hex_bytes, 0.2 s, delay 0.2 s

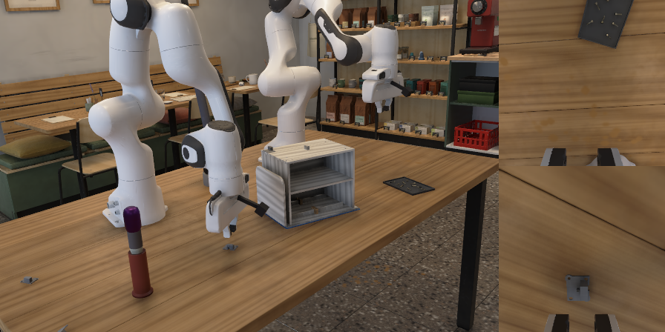R -82 528 1149, 0 100 0, -36 0 -93, 20. L 459 336 1687, 0 100 0, -76 0 -65, 24. Camera 1343, -2 30 96, 100 6 0

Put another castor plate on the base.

7F281489F800800800C05800801800800800800B26
